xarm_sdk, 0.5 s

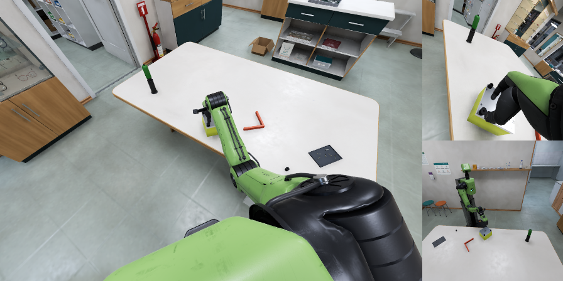R 620 -213 919, 0 0 -100, 98 -18 0, 18, tips 15 24 124, 15 70 125, 6 43 74, -10 40 66. Base. Head -22 56. Camera 116 -27 1505, 52 -21 -83, -38 -93 0
arm.set_servo_cartesian([619.6, -212.8, 918.8, 180.0, -0.1, 79.7])
arm.set_gripper_position(159)
arm.move_thumb(14.7, 23.9, 124.4)
arm.move_index(15.4, 70.3, 125.3)
arm.move_middle(6.1, 43.4, 74.0)
arm.move_ring(-9.9, 40.4, 65.8)
base.move(0.0, 0.0, 0.0)
head.move(-22.1, 56.0)

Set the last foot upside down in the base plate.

arm.set_servo_cartesian([618.6, -214.2, 925.1, 180.1, -0.1, 79.2])
arm.set_gripper_position(156)
arm.move_thumb(14.9, 24.0, 124.4)
arm.move_index(15.4, 69.1, 125.2)
arm.move_middle(6.1, 43.2, 74.0)
arm.move_ring(-9.9, 40.5, 65.2)
head.move(-22.0, 55.8)
